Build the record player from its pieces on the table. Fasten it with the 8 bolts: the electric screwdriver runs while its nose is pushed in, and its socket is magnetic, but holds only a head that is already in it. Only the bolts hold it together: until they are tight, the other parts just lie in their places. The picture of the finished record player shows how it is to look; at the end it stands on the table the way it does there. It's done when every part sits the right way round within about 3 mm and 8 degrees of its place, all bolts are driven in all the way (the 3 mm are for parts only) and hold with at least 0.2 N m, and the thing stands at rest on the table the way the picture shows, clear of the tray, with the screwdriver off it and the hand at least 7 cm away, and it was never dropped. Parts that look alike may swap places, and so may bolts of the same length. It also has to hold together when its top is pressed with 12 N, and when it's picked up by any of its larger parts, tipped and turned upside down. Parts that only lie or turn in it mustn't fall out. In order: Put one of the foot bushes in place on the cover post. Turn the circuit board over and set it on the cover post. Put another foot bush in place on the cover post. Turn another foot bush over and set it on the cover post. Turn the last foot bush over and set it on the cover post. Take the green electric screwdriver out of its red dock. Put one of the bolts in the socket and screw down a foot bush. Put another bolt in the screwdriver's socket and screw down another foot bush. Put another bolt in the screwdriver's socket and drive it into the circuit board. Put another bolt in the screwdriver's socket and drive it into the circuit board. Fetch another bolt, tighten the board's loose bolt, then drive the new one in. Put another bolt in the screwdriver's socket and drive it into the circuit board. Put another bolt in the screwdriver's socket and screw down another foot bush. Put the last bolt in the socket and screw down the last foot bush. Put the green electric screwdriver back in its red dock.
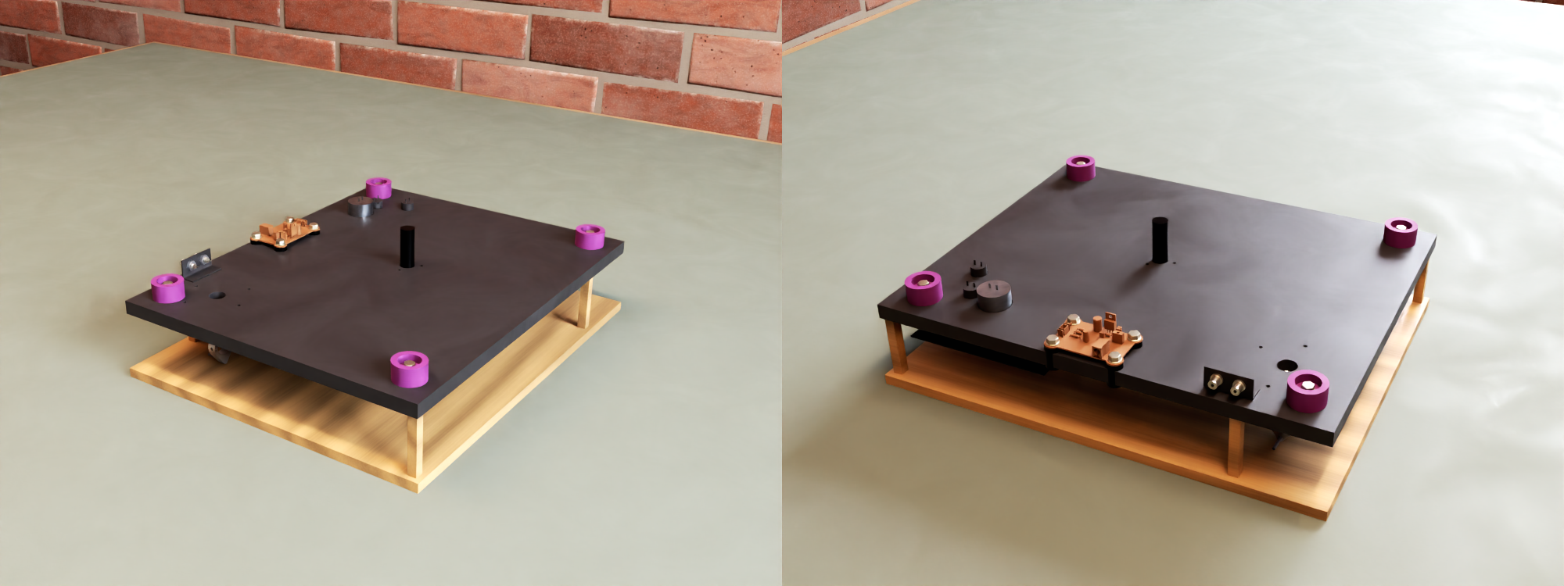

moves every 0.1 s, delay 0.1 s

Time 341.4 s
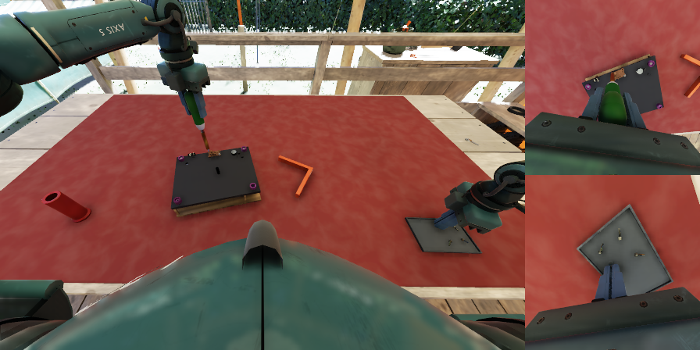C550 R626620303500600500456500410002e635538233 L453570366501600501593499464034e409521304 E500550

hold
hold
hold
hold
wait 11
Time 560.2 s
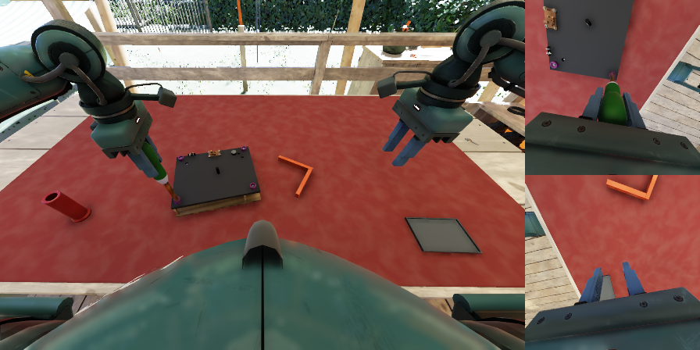C550 R573569320500600499501501600036e626535272 L440574316503600498518498402034e377537278 E500550

hold
hold
L499505501
hold
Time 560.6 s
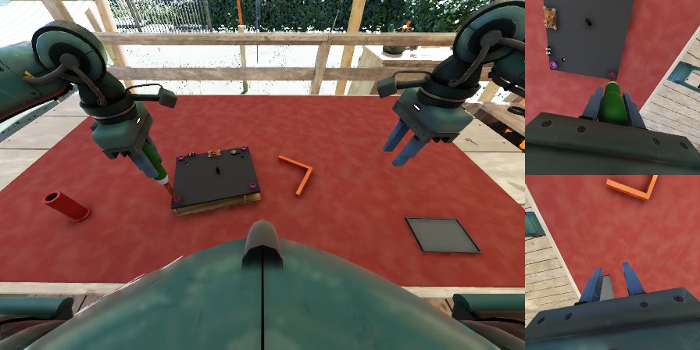C550 R573569320500600499501501600036e626535272 L440574316502600498518498402034e377537278 E500550

L499505500
hold
hold
hold
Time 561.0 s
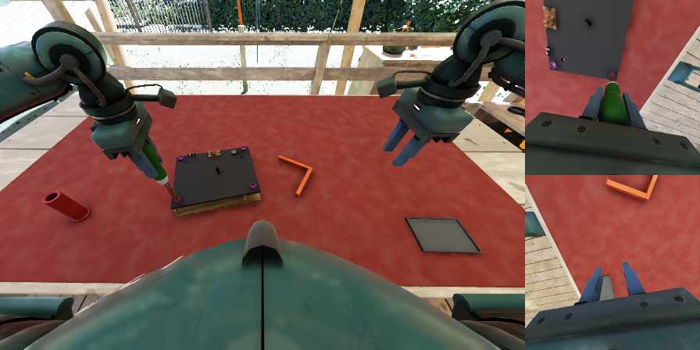C550 R573569320500600499501501600036e626535272 L440574316502600498518498402034e377537278 E500550

hold
hold
L500505501
hold
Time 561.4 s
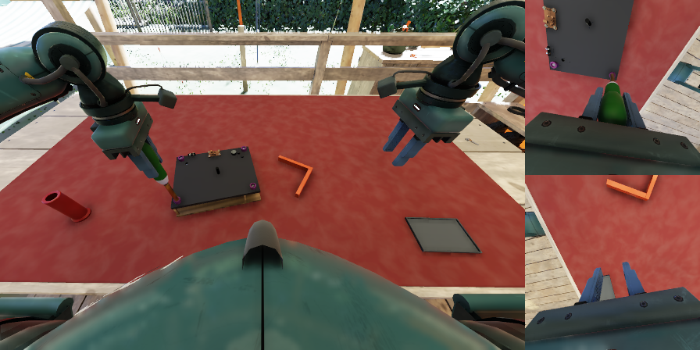C550 R573569320500600499501501600036e626535272 L440574316502600498518498402034e377537278 E500550

hold
L499505500
hold
hold
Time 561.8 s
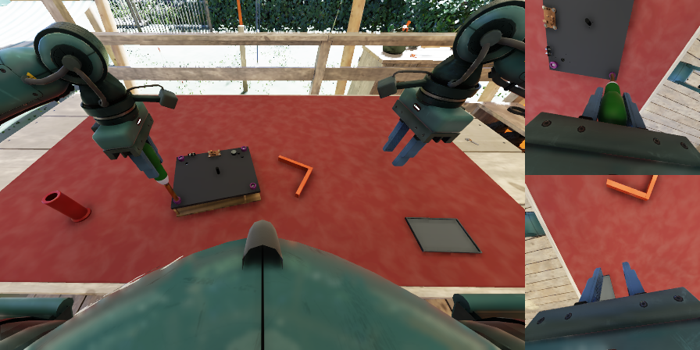C550 R573569320500600499501501600036e626535272 L440574316502600498518498402034e377537278 E500550

L499505501
L500506501
hold
hold
